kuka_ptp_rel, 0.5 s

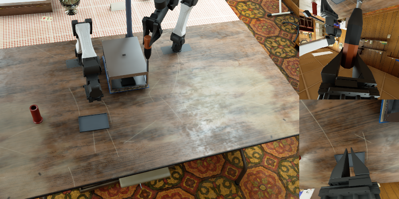R joints 0 24 84 72 90 0, 392 -300 845, 0 -1 -100, 0 100 -1, 11. L joints 52 -11 92 30 98 -3, 337 -9 1094, 68 -64 -36, 71 70 9, 32. Camera 1401 -410 2071, -58 25 -78, 29 95 9

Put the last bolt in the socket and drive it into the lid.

L: PTP_REL {A1 11.43, A2 -2.55, A3 1.60, A4 -6.05, A5 2.93, A6 -5.24}
L: GRIP(23.8)
